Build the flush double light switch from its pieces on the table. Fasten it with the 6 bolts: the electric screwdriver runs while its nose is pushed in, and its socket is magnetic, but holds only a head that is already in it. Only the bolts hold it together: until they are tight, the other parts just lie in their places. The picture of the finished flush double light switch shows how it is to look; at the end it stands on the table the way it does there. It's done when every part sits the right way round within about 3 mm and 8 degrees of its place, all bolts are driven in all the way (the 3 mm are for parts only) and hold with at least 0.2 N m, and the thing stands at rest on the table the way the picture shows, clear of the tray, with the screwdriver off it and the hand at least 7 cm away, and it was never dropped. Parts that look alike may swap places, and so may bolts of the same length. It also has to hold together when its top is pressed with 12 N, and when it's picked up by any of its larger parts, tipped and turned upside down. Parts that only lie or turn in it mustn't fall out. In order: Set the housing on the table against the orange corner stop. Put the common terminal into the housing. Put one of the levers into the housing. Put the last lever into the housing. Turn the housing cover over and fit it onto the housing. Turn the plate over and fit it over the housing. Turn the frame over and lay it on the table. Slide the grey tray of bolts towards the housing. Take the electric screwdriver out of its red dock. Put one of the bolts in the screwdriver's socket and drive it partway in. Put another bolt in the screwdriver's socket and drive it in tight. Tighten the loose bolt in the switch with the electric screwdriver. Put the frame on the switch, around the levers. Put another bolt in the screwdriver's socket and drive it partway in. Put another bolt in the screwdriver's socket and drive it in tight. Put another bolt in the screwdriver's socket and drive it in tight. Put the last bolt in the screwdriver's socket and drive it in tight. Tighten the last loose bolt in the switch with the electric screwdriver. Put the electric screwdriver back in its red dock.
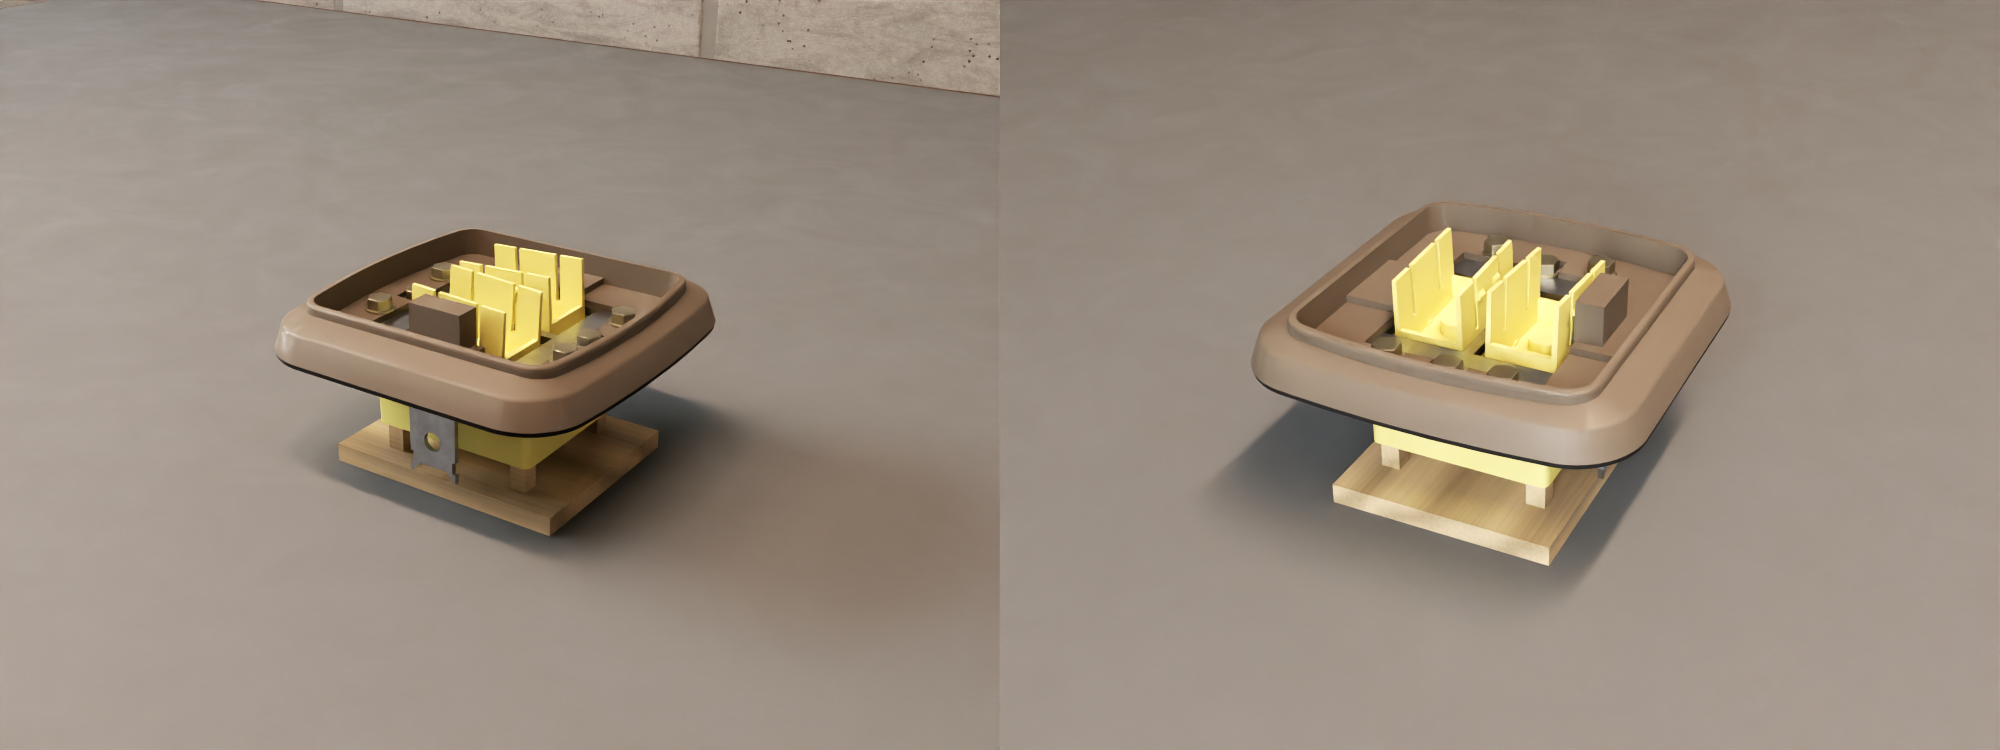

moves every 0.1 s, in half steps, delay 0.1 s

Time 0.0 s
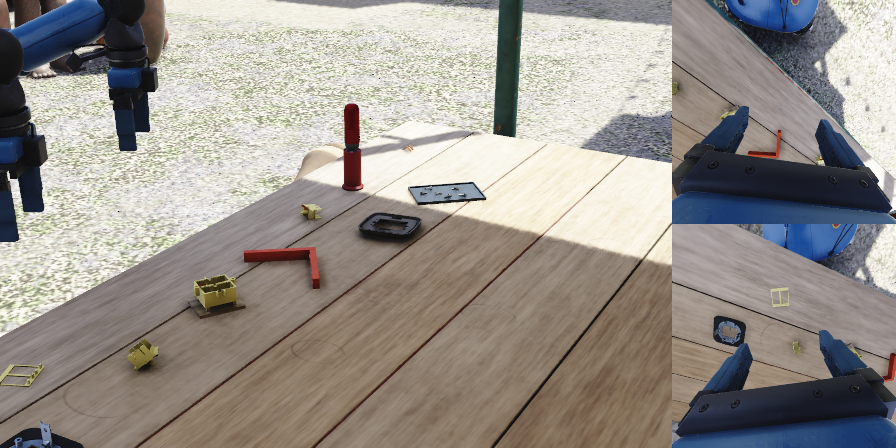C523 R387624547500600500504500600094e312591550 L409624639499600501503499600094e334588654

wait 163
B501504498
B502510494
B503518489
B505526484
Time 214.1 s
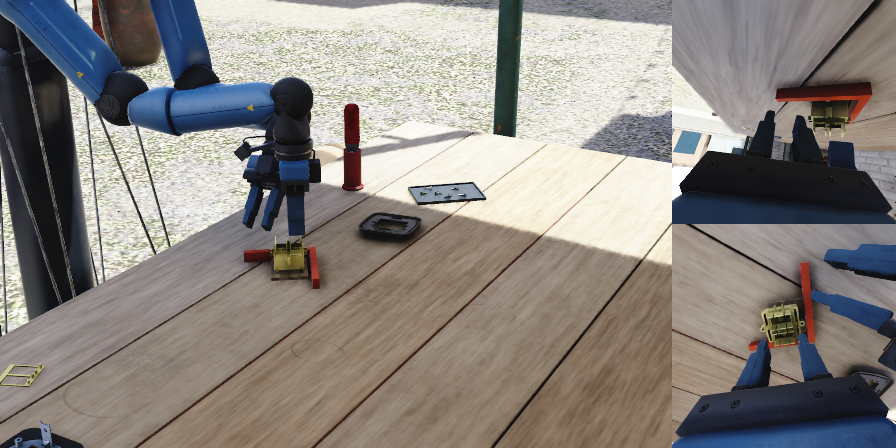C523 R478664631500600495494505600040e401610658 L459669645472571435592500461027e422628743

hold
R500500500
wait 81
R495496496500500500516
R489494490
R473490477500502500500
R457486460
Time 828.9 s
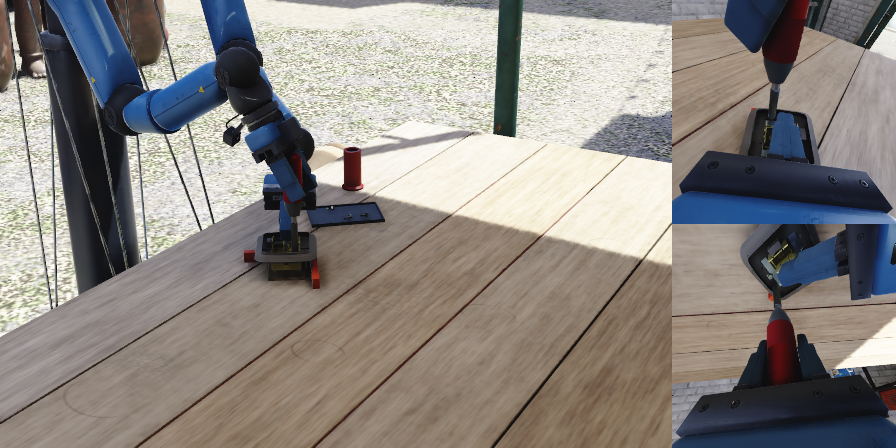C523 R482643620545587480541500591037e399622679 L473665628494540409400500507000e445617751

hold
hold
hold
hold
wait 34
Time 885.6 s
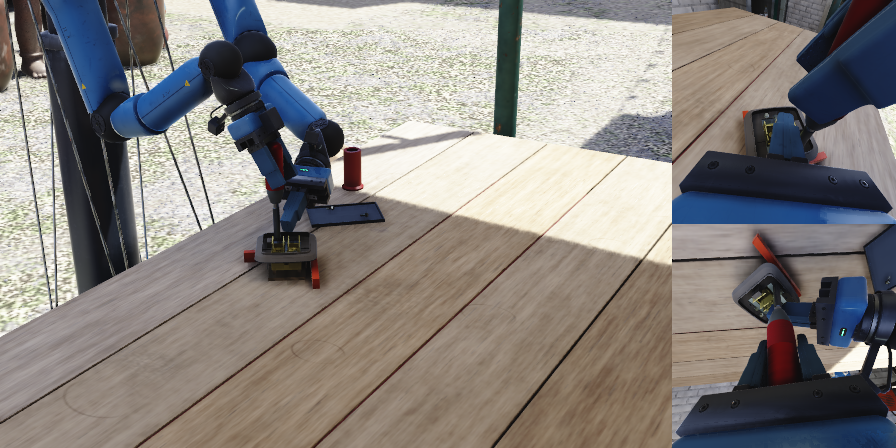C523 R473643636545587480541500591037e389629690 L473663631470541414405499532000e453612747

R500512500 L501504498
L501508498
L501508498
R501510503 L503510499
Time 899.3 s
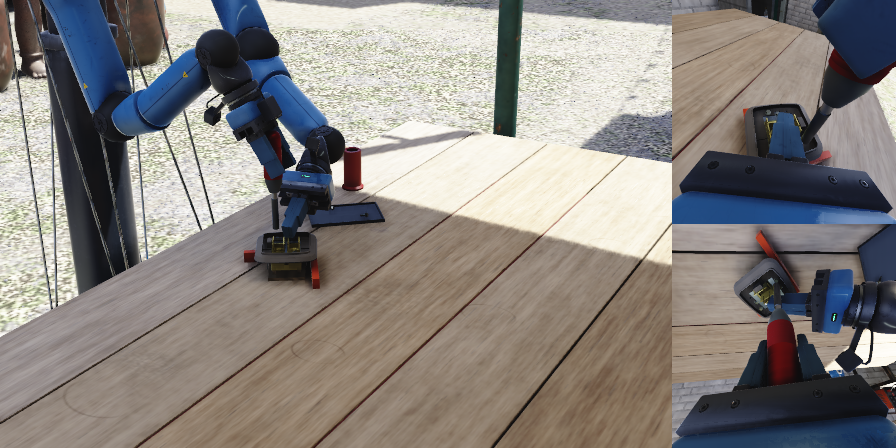C523 R472637635546587482537499593037e391627687 L474665631470540414405499532000e454611746

R473480439500490500500 L502474505500508487500
R471482425500484500500 L504476511496514476500
R477486417500476500500 L506484516494520466500
R499484422500466500500 L509492519493526457514
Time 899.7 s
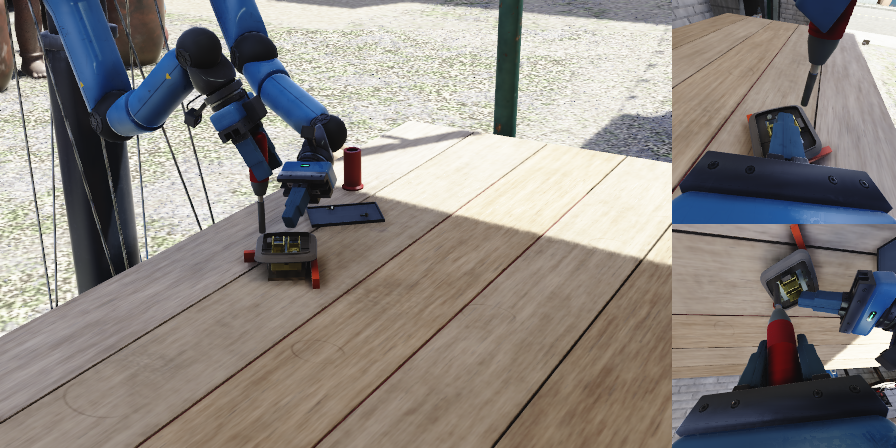C523 R467634619548587489524499597037e393623676 L474661633469544416411516542000e453613749

R523480440499456502500 L511496518491528452509
R547478469499452502500 L512500521491530452500
R567478502498450499500 L511502525491532454500
R577478529498454499500 L511500525491534454500
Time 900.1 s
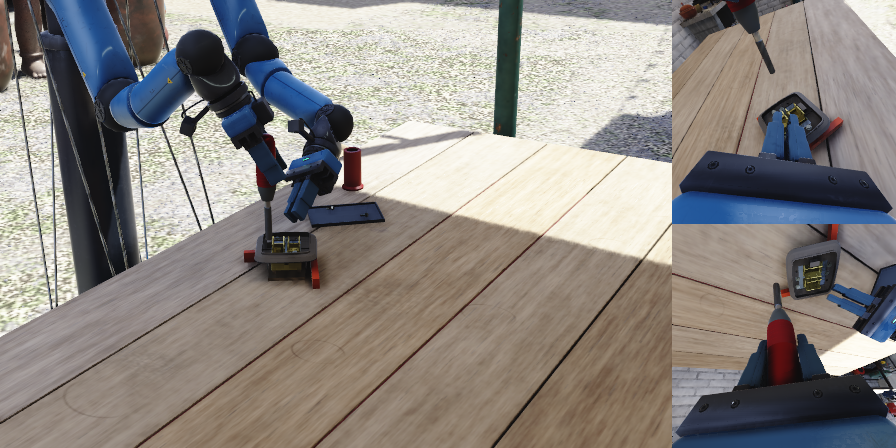C523 R475630610548587505493499600037e399615665 L477660637467549419431545556014e453614751

R579480548500460500500 L509500524493534453500
R576484564500468500500 L511500523493534453500
R574488574500476500500 L511502523492534455500
R567492575500484500500 L511500523490536456500
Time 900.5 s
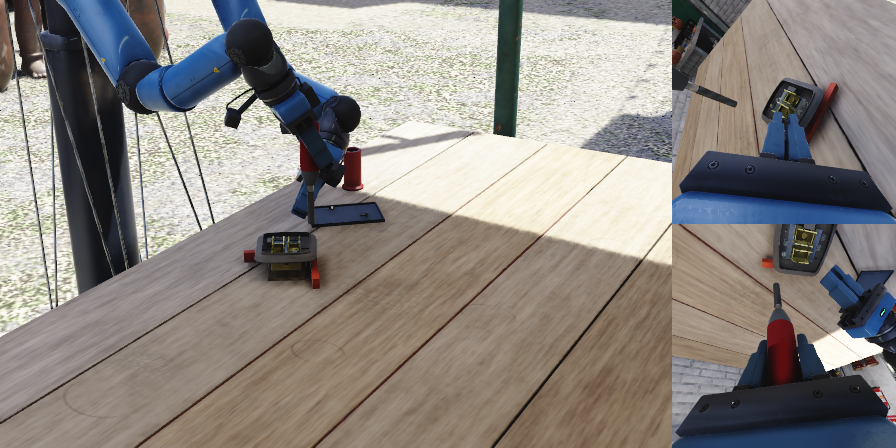C523 R492627621545587518465499594037e411606662 L479661642466557425468568566008e454614752

R559492572498490499500 L511500523492536456500
R547496559498492499500 L511502523492536455500
R533496544500494500500 L511502523492538455500
R517496525 L511502525493538457500
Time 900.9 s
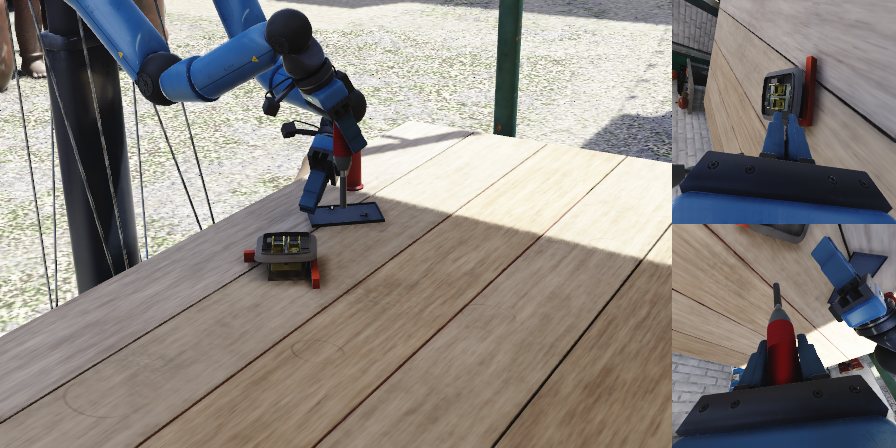C523 R505626637543588521457499590037e419604668 L482662648466565431518576563008e455615753

R506498511 L511500523492540459500
L510504522494540460500
L512502521495542458500
R500496500 L511504523494542460500
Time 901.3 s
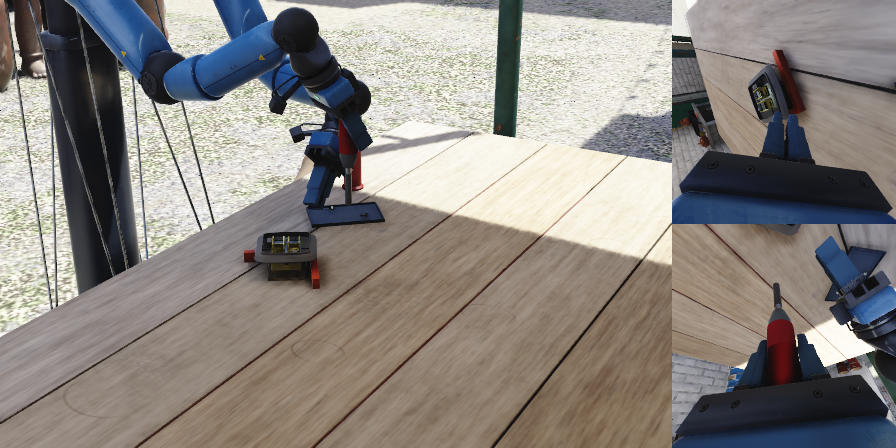C523 R506626638543588522457499590037e420604669 L485662653467572439559566547008e456615754

L513504524493542462500
L513504524495544463500
L515504525495544463500
L513506524495544463500
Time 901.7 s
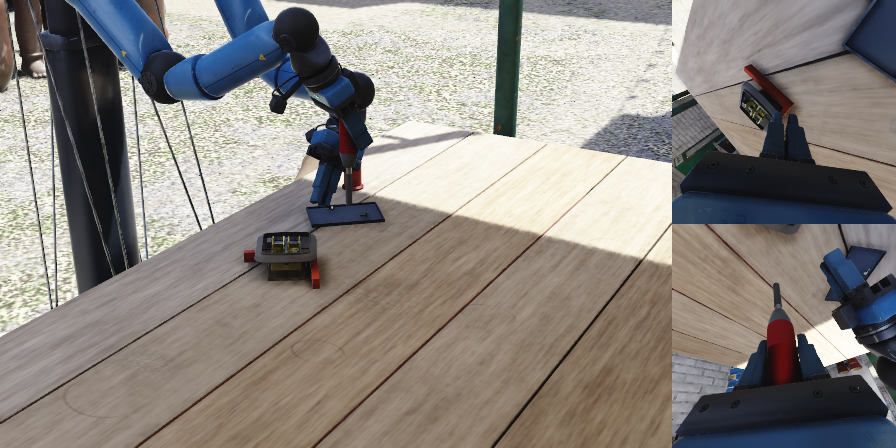C523 R506626638543588522457499590037e420604669 L488663658469578445584549523008e457615754

L511506523497546463500
L511504523499548464500
L514504526498548466500
L514506526499548469500
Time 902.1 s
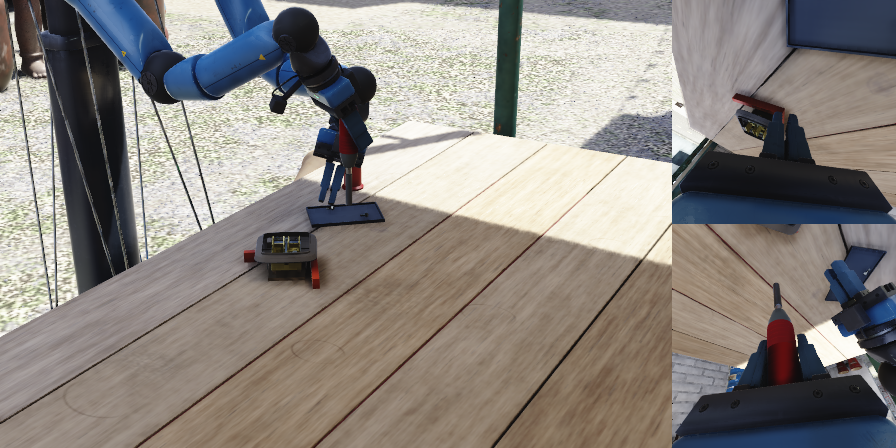C523 R506626638543588522457499590037e420604669 L491664664474585454596521484008e457614754

L513508528499548469500
L510506520500538476500
L504504511501518489500
hold
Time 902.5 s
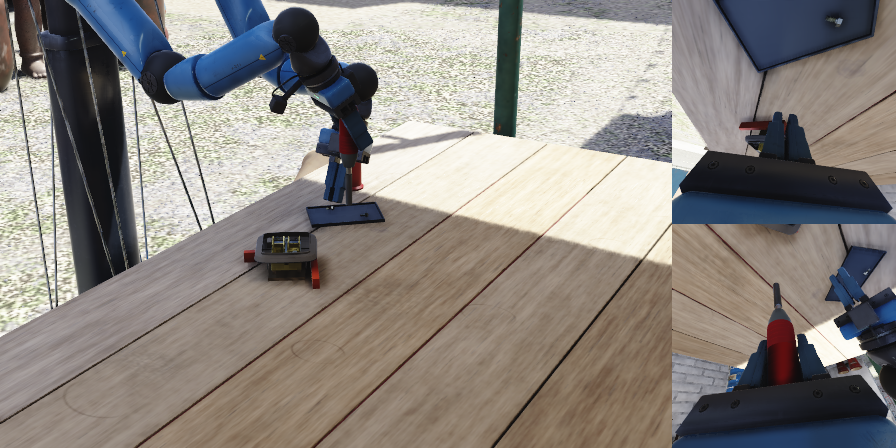C523 R506626638543588521457499590037e420604669 L494666668477589460591506459008e458615755

hold
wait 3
L499498502501502498500
L503500508501518489500
R497500501 L507504519501538478500
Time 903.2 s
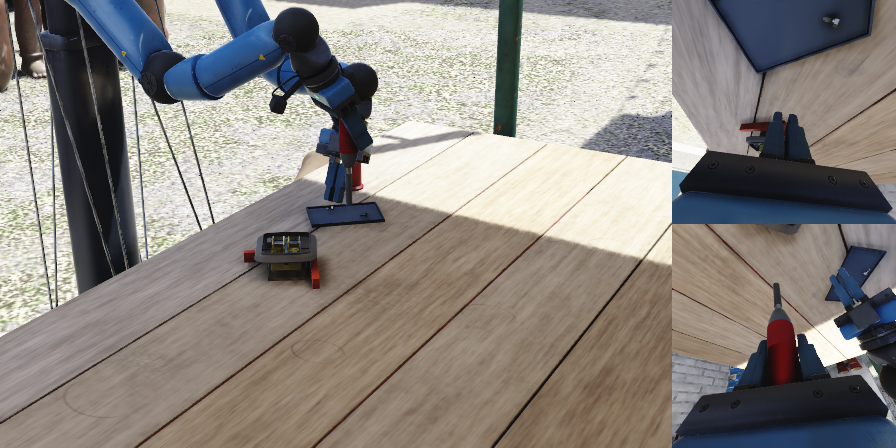C523 R506626638543588521457499590037e420604669 L494666669477589461590504457008e458614754

L511508525501548474500
L512508526502552472500
L514508526504554473500
L514510526505552476500
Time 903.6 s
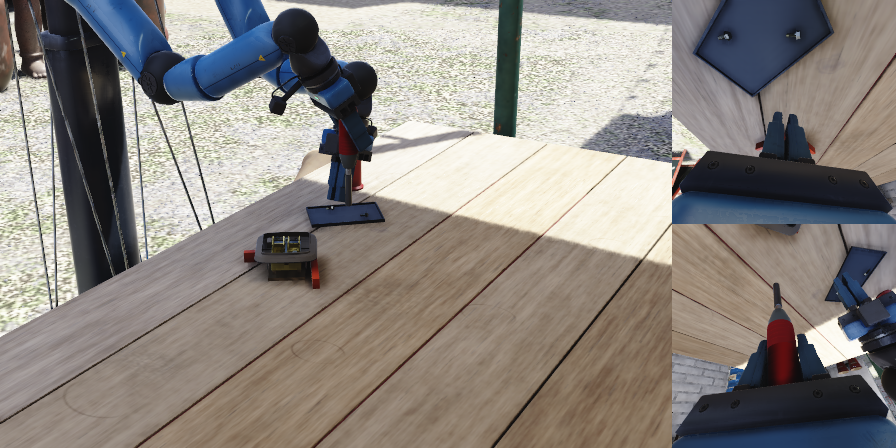C523 R506627638543588522457499590037e420604669 L497668674483594470567489426008e457615755

L516510527506552478500
L516510527507554479500
L516508527507554479500
L513508528509554480500
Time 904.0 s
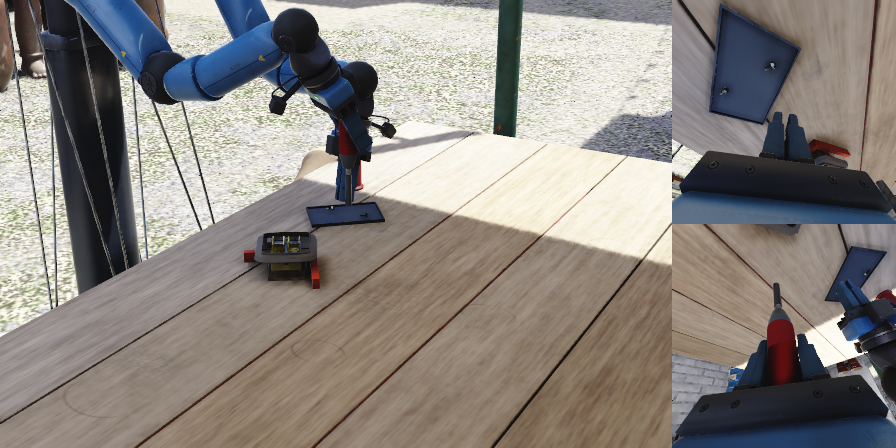C523 R506627638543588521457499590037e420604669 L500670680488597480529485406008e458614754

L513510528510556483500
L516512527511556485500
L516512527511554485500
L515512529512552488500
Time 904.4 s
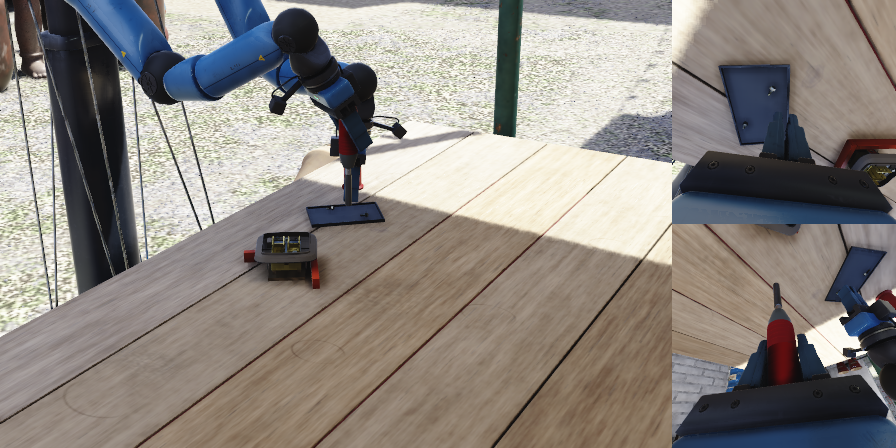C523 R506627638543588521457499590037e420604669 L503672685493599490491490401008e458614754

L512510526510544492500
L509506518508534493500
L504504511504520495500
L502502505503510499500
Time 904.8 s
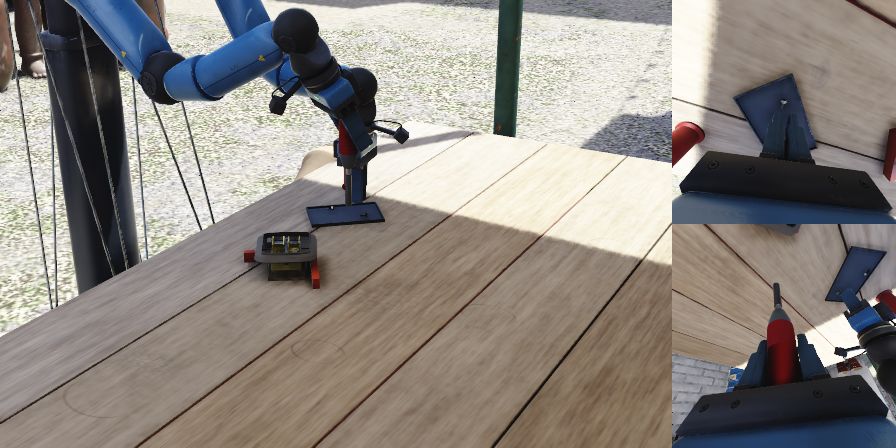C523 R506627638543588522457499590037e420604669 L506675690499600499458499409008e457614754

hold
L500498500
hold
hold
hold
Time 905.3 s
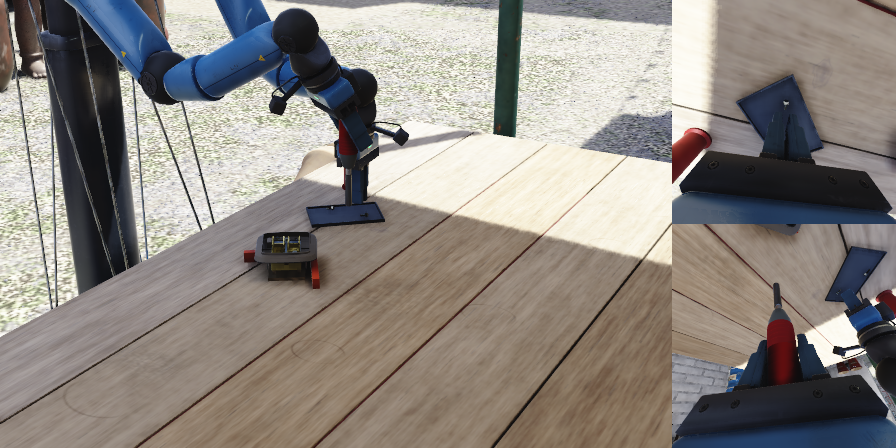C523 R506627638543588522457499590037e420604669 L507675691499600500454500411008e458614754

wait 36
L500504500
L500512500
L499518502
L497522501
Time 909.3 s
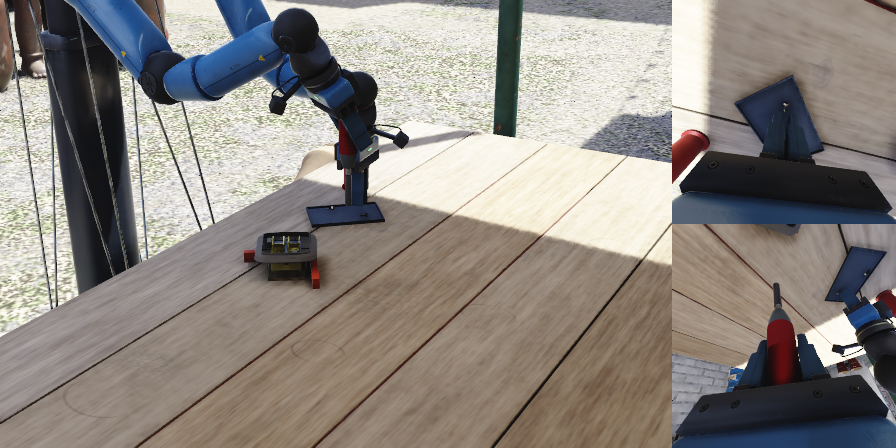C523 R506627638543588521457499590037e420604669 L507677691499600501454500411008e458614754

L497524501
L500520500
L502514501
L500508500
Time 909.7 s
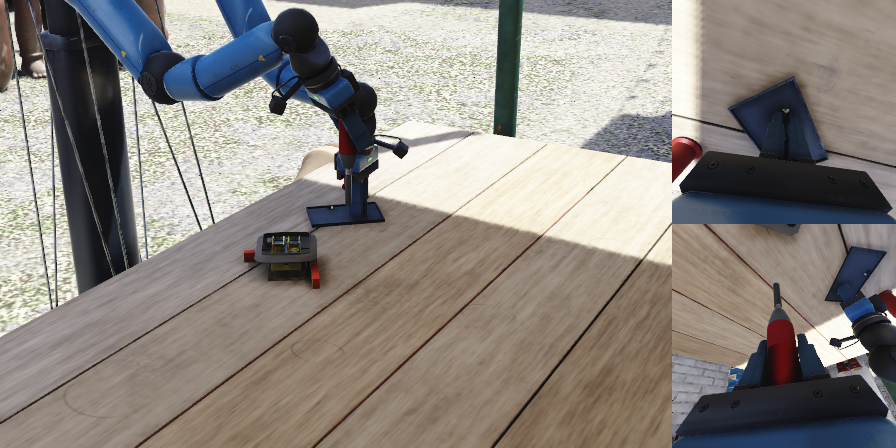C523 R506627638543588521457499590037e420604669 L506682691499600501454500411008e458614753

L500504500
L500500500
hold
L500498500501500498492
hold
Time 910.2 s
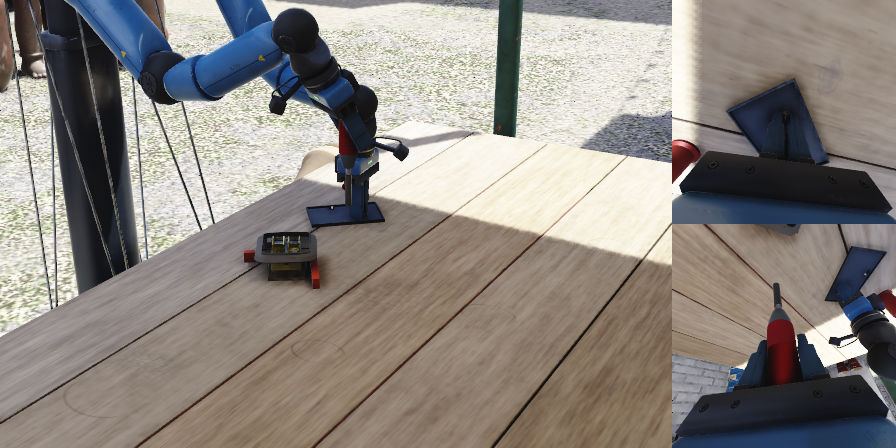C523 R506627638543588522457499590037e420604669 L507683691499600501454500411008e458613753

hold
hold
hold
hold
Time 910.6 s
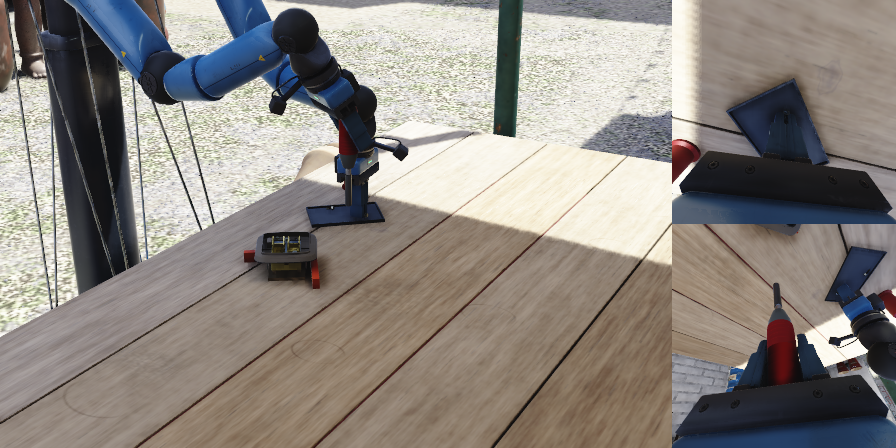C523 R506627638543588522457499590037e420604669 L507683690500600501454501411003e458613753

L499496502
L497492501
L498484499
L500472500
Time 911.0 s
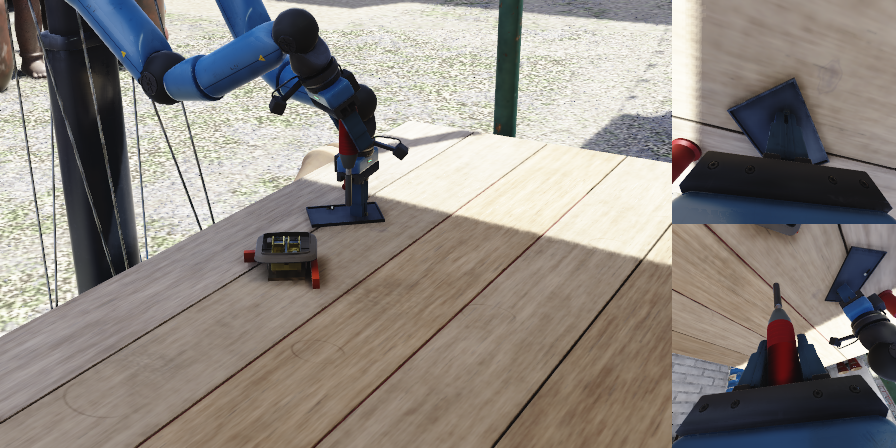C523 R506627638543588522457499590037e420604669 L506682690500600501454501411003e458614753

L499468502
L499474502
L497484501
hold
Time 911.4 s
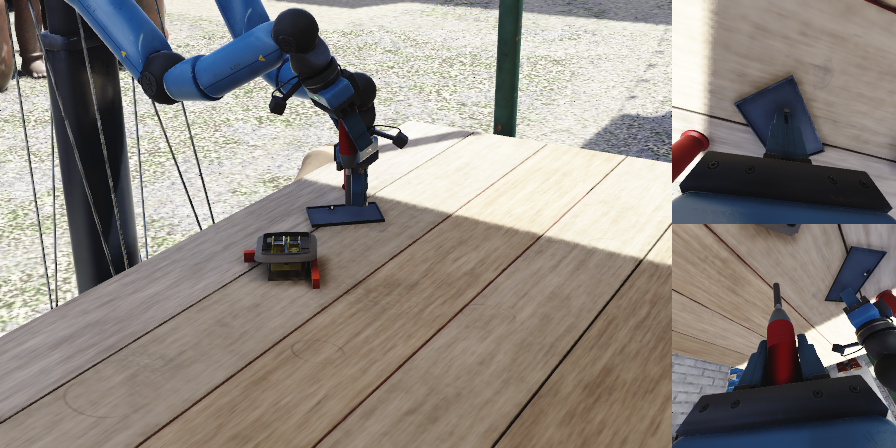C523 R506627638543588522457499590037e420604669 L507676690500600501454501411003e457614754

L499498502
hold
hold
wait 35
L498498499497498501500
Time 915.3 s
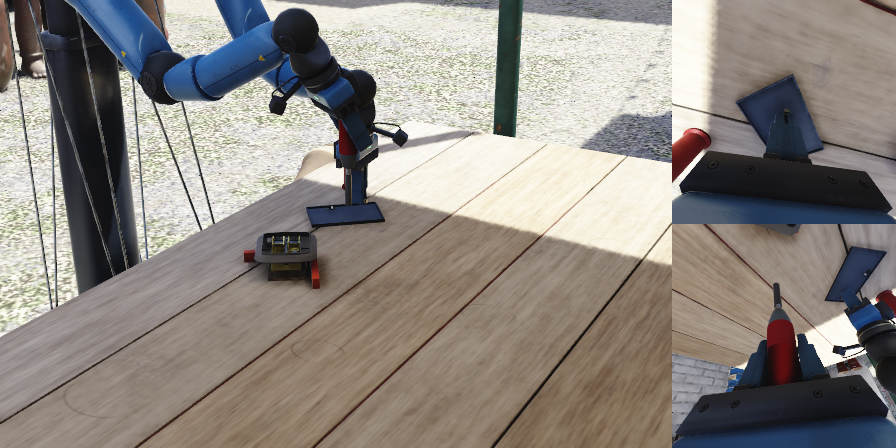C523 R506627638543588522457499590037e420604669 L506675691500600501454501411003e457614754

L499498497497492503500
L499498493494484504500
L497498488489472506500
L494498484484462510500
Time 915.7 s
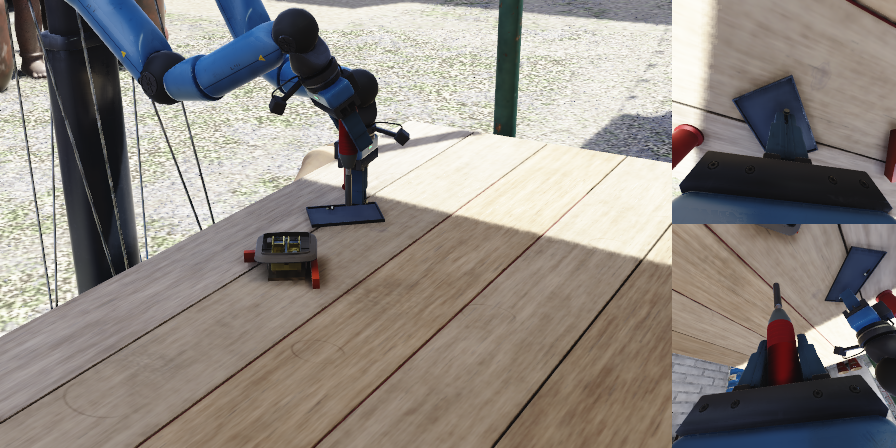C523 R506627638543588522457499590037e420604669 L506675689498600497462496407003e458614754

L492498479483454514500
L493496477482450516500
L495494478481448518500
L495494478484448521500
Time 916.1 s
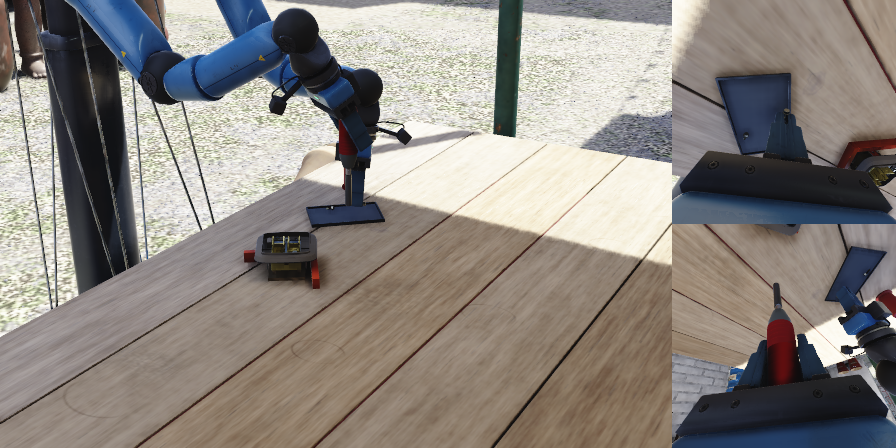C523 R506627638543588522457499590037e420604669 L505675684490597479504480402003e458616757

L495496478485448524500
L495496478486450526500
L494496480487450527500
L497494479487450527500
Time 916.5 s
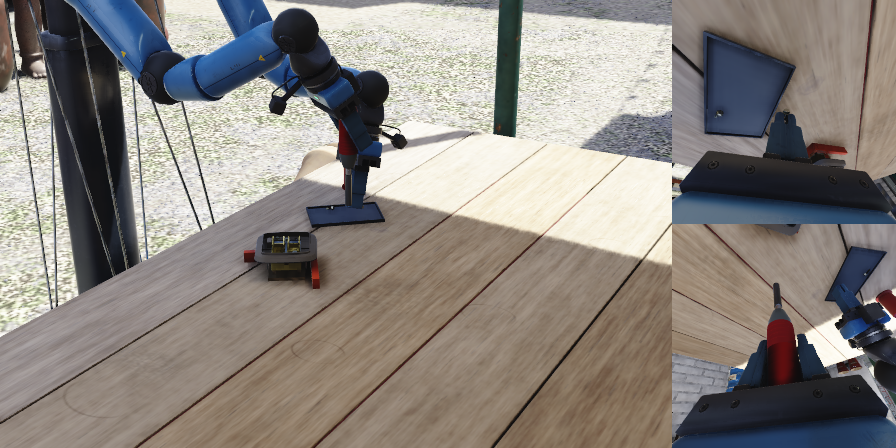C523 R506627638543588521457499590037e420604669 L504674679484592466541475412003e459616759

L496494480488452530500
L494494480489452533500
L495494478491452533500
L497494479491454533500
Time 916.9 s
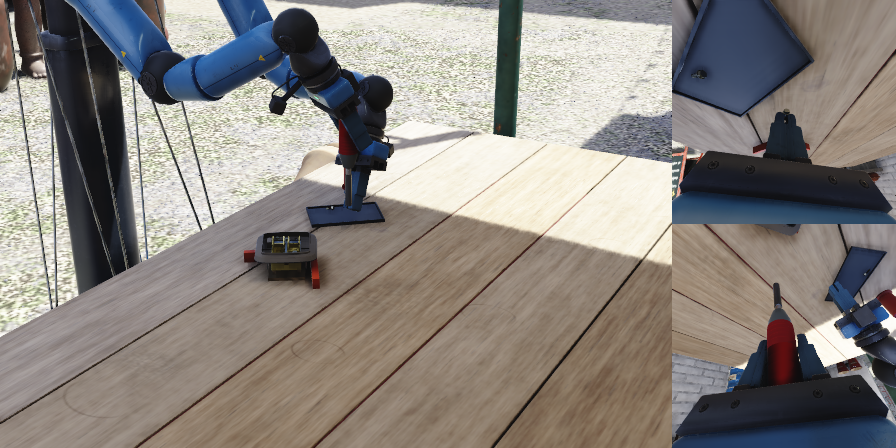C523 R506627638543588521457499590037e420604669 L503673675479585451575483437003e460617760

L496494480493456534500
L495494482494456537500
L495494482494456537500
L496494480493456539500
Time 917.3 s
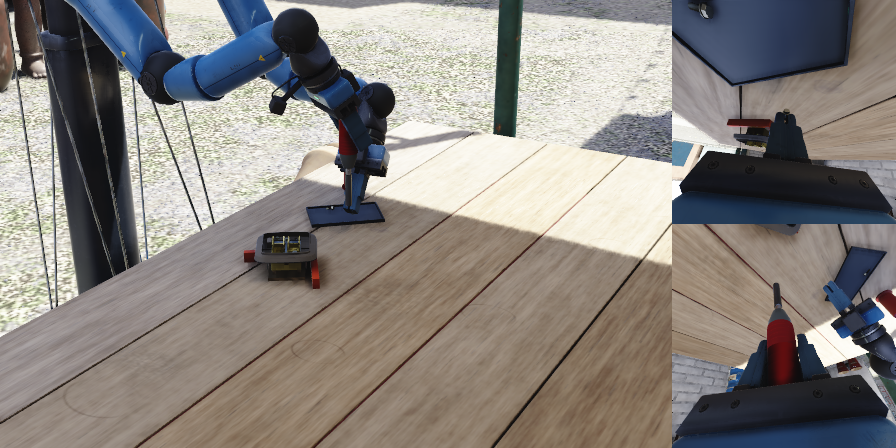C523 R506627638543588522457499590037e420604669 L502672670476576439594504467003e460617762

L496494480495458540500
L495494482497460540500
L495494482496460542500
L498494481495460544500
